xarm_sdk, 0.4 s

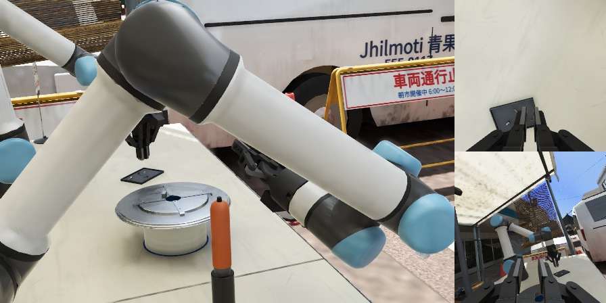R 546 -200 257, -34 87 36, 87 44 -24, 24. L 441 384 104, 0 0 -100, -88 -47 0, 10. Camera 213 -1107 557, 29 91 -30, 95 -32 -4
right.set_servo_cartesian([546.1, -200.3, 256.5, -34.2, -64.2, -31.7])
right.set_gripper_position(236)
left.set_servo_cartesian([441.2, 384.1, 104.2, -180.0, -0.3, -62.2])
left.set_gripper_position(95)

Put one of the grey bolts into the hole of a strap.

right.set_servo_cartesian([546.1, -200.2, 256.5, -34.0, -64.2, -31.9])
left.set_servo_cartesian([442.3, 433.0, 70.8, -179.5, 0.1, -36.3])
left.set_gripper_position(97)
